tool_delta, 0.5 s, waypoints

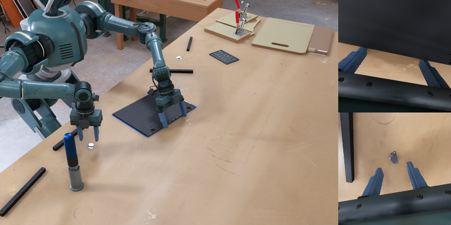R -292 938 1157, 0 100 0, 100 0 -5, 50. L 44 976 1337, 28 92 -26, 68 0 73, 110. Base. Camera 991, 1 58 82, 100 -2 0

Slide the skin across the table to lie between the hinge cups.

R501500499500500499500 L563502482500505500500 B500500500
